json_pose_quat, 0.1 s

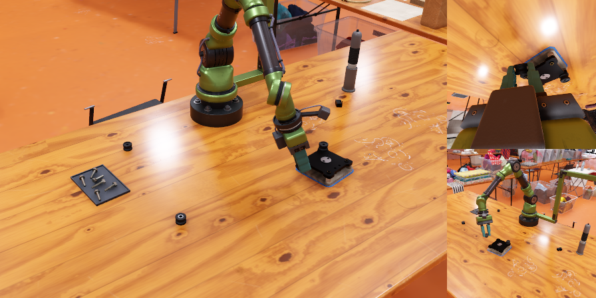R 437 -41 70, 15 32 -94, -90 43 0, 25. Camera 1199 -852 815, -68 50 -54, 59 81 1
{"arm": {"position": [0.437, -0.041, 0.070], "rotation": [0.151, -0.524, 0.833, 0.094], "gripper": 0.025}}

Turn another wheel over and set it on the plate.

{"arm": {"position": [0.427, -0.029, 0.073], "rotation": [0.211, -0.518, 0.818, 0.136], "gripper": 0.000}}
